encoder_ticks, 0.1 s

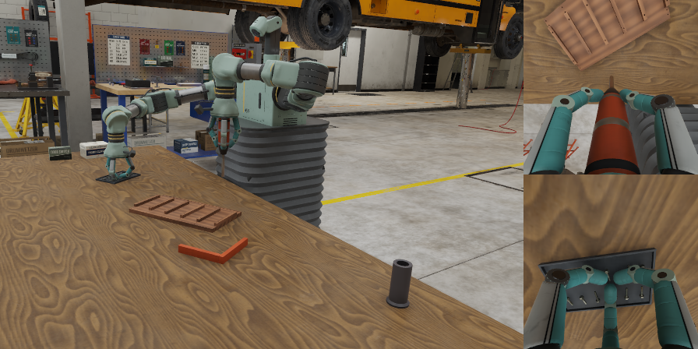R joints 77 26 -86 69 -131 100 -161, 599 -186 1, 0 0 -100, 99 -13 0, 11, tips 0 -14 132, 12 6 132, -12 6 132. L joints 113 59 -100 125 -111 111 -30, 386 273 210, 0 0 -100, 50 -86 0, 27, tips 0 23 145, 18 -9 145, -19 -10 145. Torso joints 289. Base. Camera 1074 1505 502, -54 -80 -27, -83 55 4
2919,2347,1068,2828,553,3189,219,11,0,-14,132,12,6,132,-12,6,132,3338,2715,909,3470,790,3311,1704,27,0,23,145,18,-9,145,-19,-10,145,289,0,0,2048

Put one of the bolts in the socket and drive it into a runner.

2916,2349,1068,2831,552,3187,222,0,0,-9,130,5,3,128,-6,4,128,3340,2715,910,3471,791,3313,1704,12,-2,-7,128,-12,8,123,17,16,109,289,0,0,2048
